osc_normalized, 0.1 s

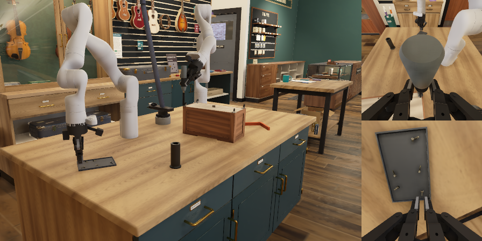R 251 -746 48, 0 1 -100, 85 -53 0, 9. L 247 -83 294, 0 -77 -64, -100 0 0, 30. Camera 1226 -1304 464, -62 75 -24, 77 64 1

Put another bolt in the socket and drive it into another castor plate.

[0.000, 0.000, 0.000, 0.000, 0.000, 0.000, 0.78, 0.000, 0.000, 0.000, 0.000, 0.000, 0.000, 1.00]
